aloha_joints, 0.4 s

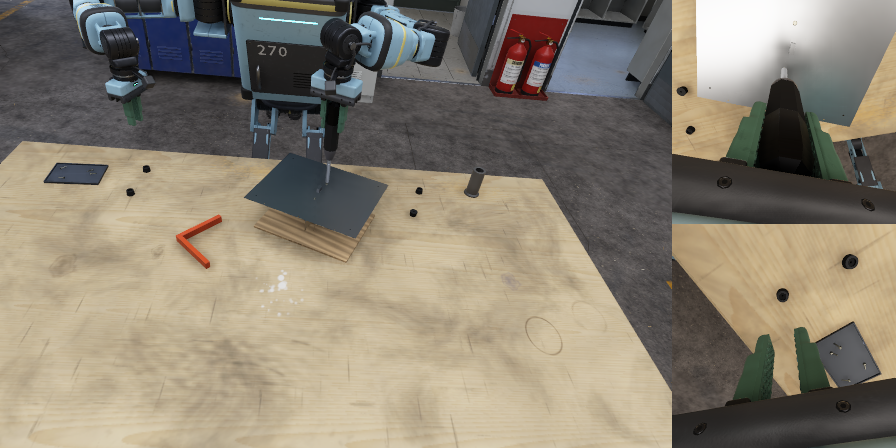R joints 107 80 -85 119 -92 89 -33, 401 -405 178, 0 0 -100, 95 -31 0, 20. L joints 121 26 -83 82 95 -101 32, 555 136 291, -1 0 -100, -42 -91 0, 33. Torso joints 428. Base. Camera 1556 76 837, -75 7 -65, 2 100 10
[2.106, 0.455, -1.447, 1.436, 1.650, -1.762, 0.557, 0.30, 1.874, 1.401, -1.490, 2.082, -1.610, 1.546, -0.570, 0.19, 0.428, 0.000, 0.000, 0.000]

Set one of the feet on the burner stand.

[2.113, 0.453, -1.443, 1.434, 1.655, -1.769, 0.559, 0.00, 1.863, 1.400, -1.496, 2.081, -1.619, 1.533, -0.561, 0.31, 0.428, 0.000, 0.000, 0.000]
